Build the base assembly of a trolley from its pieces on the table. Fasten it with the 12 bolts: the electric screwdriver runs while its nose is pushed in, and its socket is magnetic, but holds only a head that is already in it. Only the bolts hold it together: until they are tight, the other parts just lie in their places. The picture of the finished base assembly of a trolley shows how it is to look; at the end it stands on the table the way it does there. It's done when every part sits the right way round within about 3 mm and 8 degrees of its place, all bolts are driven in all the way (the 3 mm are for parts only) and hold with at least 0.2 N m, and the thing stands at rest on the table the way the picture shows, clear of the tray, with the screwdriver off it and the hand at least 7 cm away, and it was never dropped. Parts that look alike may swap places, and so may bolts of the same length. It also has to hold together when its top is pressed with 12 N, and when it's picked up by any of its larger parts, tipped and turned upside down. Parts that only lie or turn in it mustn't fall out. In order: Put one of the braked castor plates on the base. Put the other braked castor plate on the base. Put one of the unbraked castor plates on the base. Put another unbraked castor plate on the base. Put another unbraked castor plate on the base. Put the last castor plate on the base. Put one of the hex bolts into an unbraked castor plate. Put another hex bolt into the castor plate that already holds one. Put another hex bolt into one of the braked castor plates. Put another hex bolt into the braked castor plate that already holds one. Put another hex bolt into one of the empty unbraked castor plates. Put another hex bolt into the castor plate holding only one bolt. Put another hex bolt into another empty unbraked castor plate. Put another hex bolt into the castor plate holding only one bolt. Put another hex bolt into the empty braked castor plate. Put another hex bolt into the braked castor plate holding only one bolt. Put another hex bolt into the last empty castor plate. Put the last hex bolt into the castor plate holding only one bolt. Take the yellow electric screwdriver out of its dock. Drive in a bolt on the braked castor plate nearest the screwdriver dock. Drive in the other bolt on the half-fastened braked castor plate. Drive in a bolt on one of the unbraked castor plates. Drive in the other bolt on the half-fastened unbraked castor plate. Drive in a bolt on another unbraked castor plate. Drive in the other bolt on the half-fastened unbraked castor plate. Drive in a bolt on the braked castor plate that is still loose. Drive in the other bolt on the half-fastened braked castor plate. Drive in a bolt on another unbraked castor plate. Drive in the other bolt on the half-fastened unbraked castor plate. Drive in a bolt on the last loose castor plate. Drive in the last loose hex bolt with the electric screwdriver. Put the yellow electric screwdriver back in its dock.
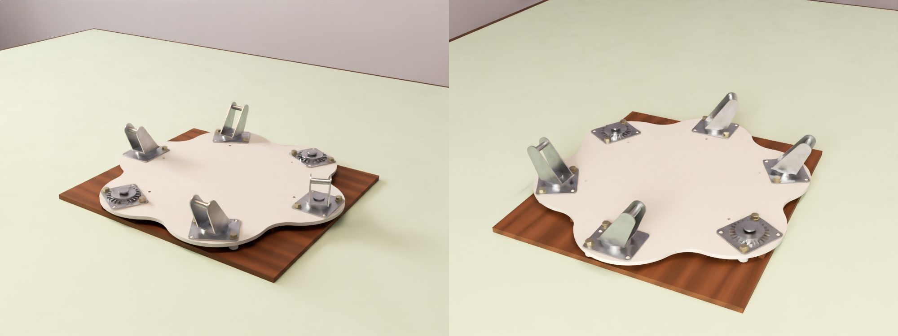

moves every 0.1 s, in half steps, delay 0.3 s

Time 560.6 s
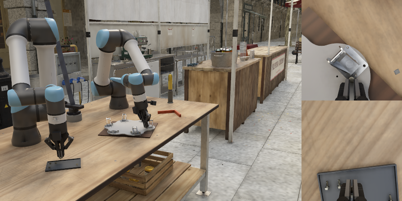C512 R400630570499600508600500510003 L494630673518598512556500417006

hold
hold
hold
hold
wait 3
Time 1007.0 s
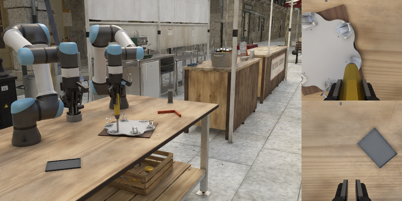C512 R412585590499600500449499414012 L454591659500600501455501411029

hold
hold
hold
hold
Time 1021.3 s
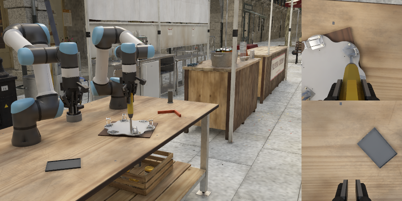C512 R412585590499600500449499414012 L473589655500600501455501411029

hold
L500508500
hold
L500510500
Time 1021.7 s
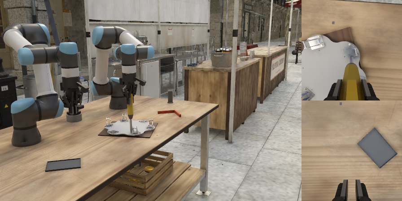C512 R412585590499600500449499414012 L473590655501600501455501411029

hold
hold
hold
L499510502
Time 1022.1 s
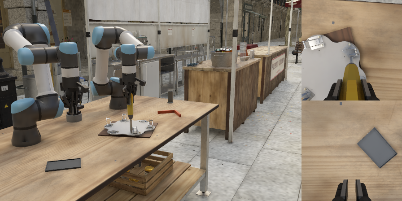C512 R412585590499600500449499414012 L473590655500600501455502411029

hold
hold
L500510500
hold
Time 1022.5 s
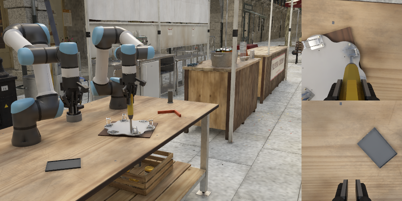C512 R412585590499600500449499414012 L473591655500600501455501411029

L499510502
hold
hold
hold
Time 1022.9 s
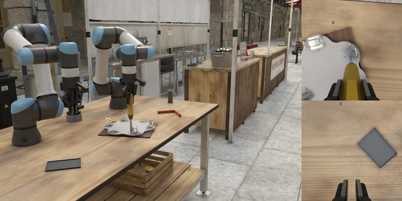C512 R412585590499600500449499414012 L473591655500600502455502411029

hold
L500510500
hold
hold
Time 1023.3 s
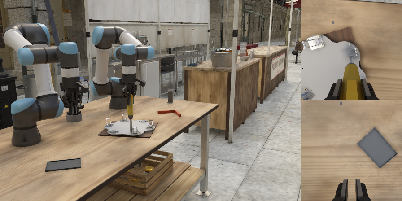C512 R412585590499600500449499414012 L473591655501600501455501411029

hold
hold
hold
hold
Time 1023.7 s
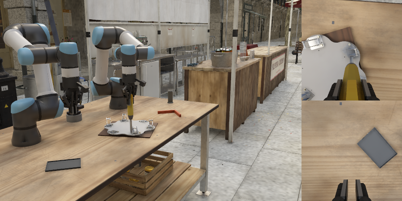C512 R412585590499600500449499414012 L473591655500600501455502411029

L500508500
hold
hold
hold
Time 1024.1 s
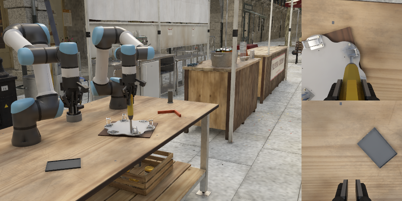C512 R412585590499600500449499414012 L473591655500600501455502411029

hold
hold
hold
hold
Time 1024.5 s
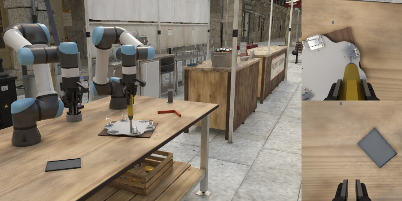C512 R412585590499600500449499414012 L473591655500600502455502411029

hold
hold
hold
hold
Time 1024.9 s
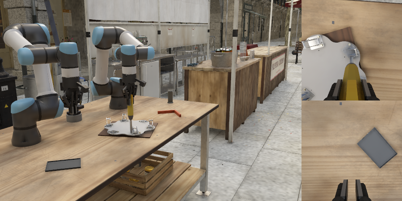C512 R412585590499600500449499414012 L473591655500600502455502411029

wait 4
L500504500
L499498502
L499488502
L502476501
L504458498
L511446493
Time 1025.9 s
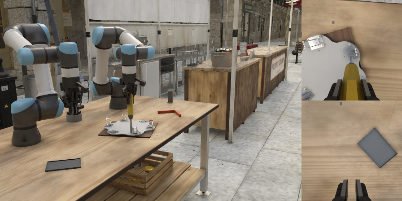C512 R412585590499600500449499414012 L473590655500600501455501411029

L526452491499500502500
L540462489
L546478489497500500500
L543492489
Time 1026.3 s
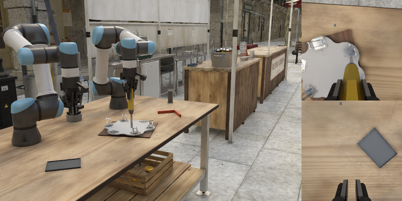C512 R412585590499600500449499414012 L475582654500600501455501411029

L531502494
L514506499
L506504499498500499500
hold
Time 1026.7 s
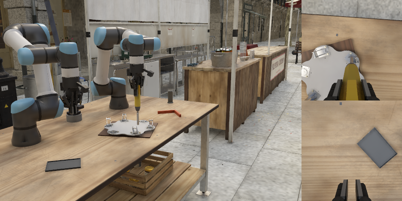C512 R412585590499600500449499414012 L483578652500600500455500411029

hold
hold
hold
hold
hold
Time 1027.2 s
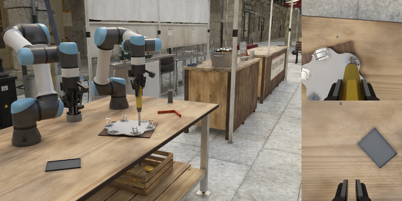C512 R412585590499600500449499414012 L485579652500600499455499411029

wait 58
L498504499
L498512499
L500524500
L500532500
L500530500
L502522501
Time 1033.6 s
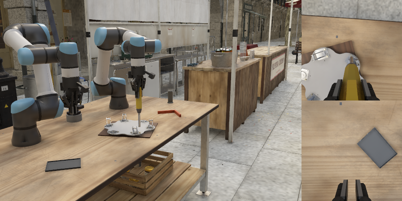C512 R412585590499600500449499414012 L485582652500600499455499411029

L502514501
L500512503
L499510502
L499512502
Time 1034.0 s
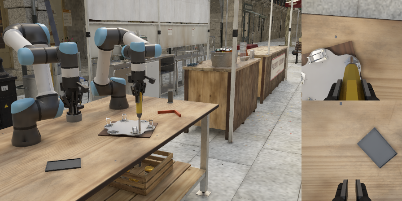C512 R412585590499600500449499414012 L486588652500600499455499411029

L500514500
L500514500
L502514501
L502514501
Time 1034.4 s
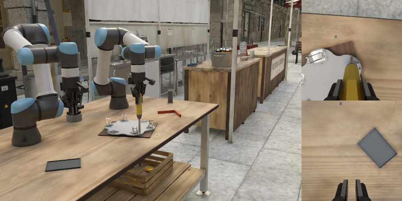C512 R412585590499600500449499414012 L485589652500600499455499411029

L501514498
hold
hold
hold
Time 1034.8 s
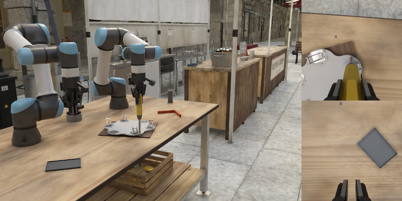C512 R412585590499600500449499414012 L486590652500600499455499411029

L500510503
hold
hold
hold
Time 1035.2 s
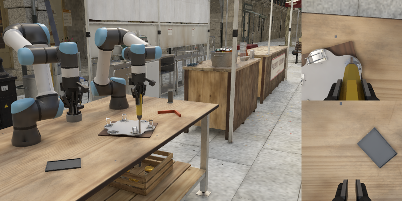C512 R412585590499600500449499414012 L486590652500600499455500411029

hold
hold
hold
hold
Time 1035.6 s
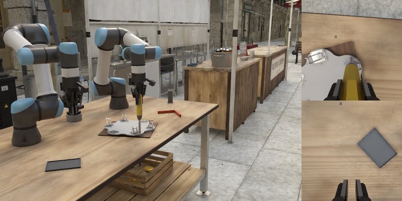C512 R412585590499600500449499414012 L486591652500600499455499411029

L500510500
hold
hold
hold
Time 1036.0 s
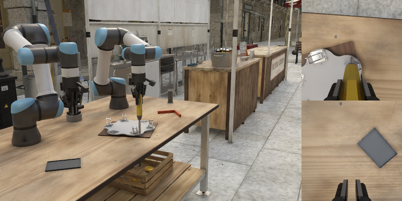C512 R412585590499600500449499414012 L486591652500600499455499411029

L502510501
hold
hold
L500510500
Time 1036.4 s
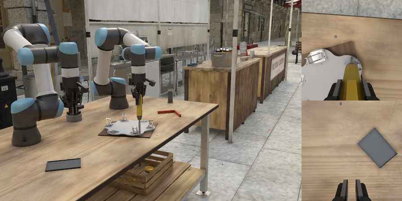C512 R412585590499600500449499414012 L486591652500600499455499411029

hold
hold
hold
hold
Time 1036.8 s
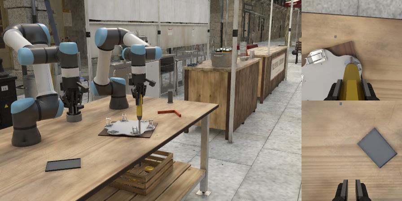C512 R412585590499600500449499414012 L486591652500600499455499411029

hold
hold
hold
hold
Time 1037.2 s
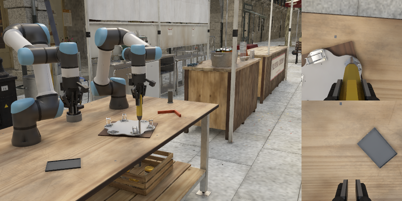C512 R412585590499600500449499414012 L486591652500600499455499411029

hold
hold
hold
hold
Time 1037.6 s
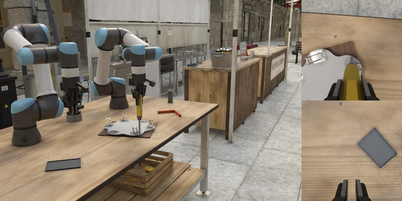C512 R412585590499600500449499414012 L486591652500600499456499410029

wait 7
L500504500
L500500500
L501488498
L503476500
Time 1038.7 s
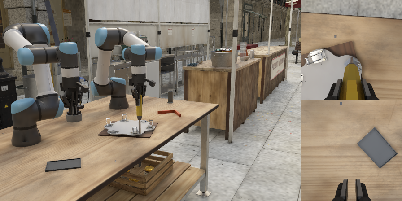C512 R412585590499600500449499414012 L486591652500600499455499411029

L505456504
L507444511
L513450529
L519460549
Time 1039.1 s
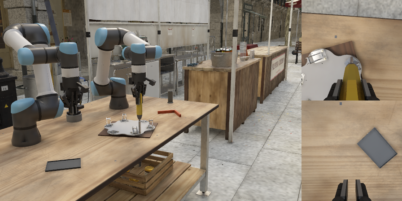C512 R412585590499600500449499414012 L486589652500600499455499411029

L525474567
L527486574
L527498564
L524504549
